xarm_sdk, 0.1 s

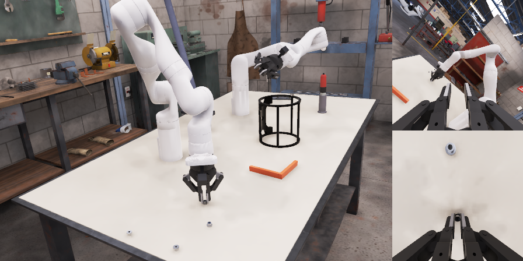R 383 -575 33, 0 0 -100, -84 -55 0, 10. L 374 -103 346, 0 -100 0, -70 0 72, 25. Camera 917 -1345 588, -54 77 -34, 83 55 -8
right.set_servo_cartesian([382.7, -575.3, 33.0, 179.8, 0.1, -56.8])
right.set_gripper_position(101)
left.set_servo_cartesian([374.3, -102.7, 346.5, 89.8, -44.3, 0.0])
left.set_gripper_position(251)

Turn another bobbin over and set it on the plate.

right.set_servo_cartesian([382.7, -575.3, 33.1, 179.8, 0.1, -56.8])
right.set_gripper_position(251)
